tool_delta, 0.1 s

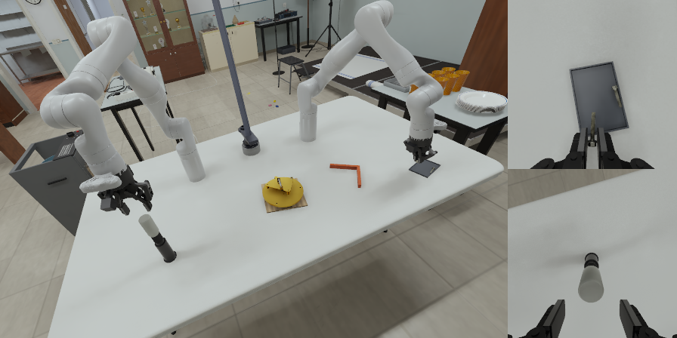R -418 473 467, 0 100 0, -99 0 -11, 60. L 607 673 793, 29 95 13, 43 -1 -90, 10. Camera 749, -9 63 78, 99 14 0

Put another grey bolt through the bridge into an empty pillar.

R500500500 L469487466500486505490
